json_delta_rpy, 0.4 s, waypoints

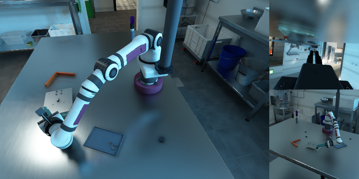R 533 152 67, 52 -82 -24, 84 54 -3, 6. Camera 218 646 588, -15 -72 -68, -98 20 0

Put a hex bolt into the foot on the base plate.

{"arm": {"position": {"x": -1.1, "y": 0.0, "z": -5.3}, "rotation": {"roll": 0.0, "pitch": 0.0, "yaw": 0.1}, "grip": 0.00}}
